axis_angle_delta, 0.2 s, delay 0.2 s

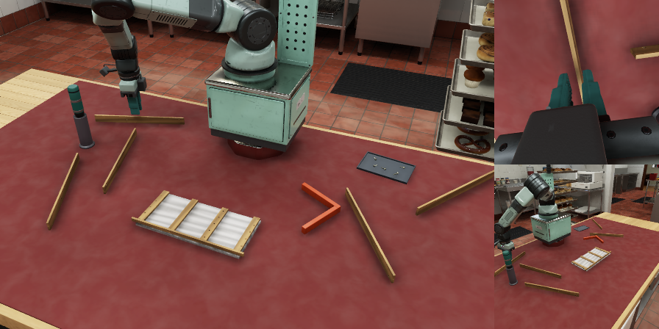R 43 -427 54, -7 -2 -100, 94 32 -7, 18. Camera 1157 458 811, -74 -32 -59, -39 92 -1

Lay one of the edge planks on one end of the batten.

position: 0.0 0.0 -0.4; rotation: 0.41 0.77 0.48 0.2
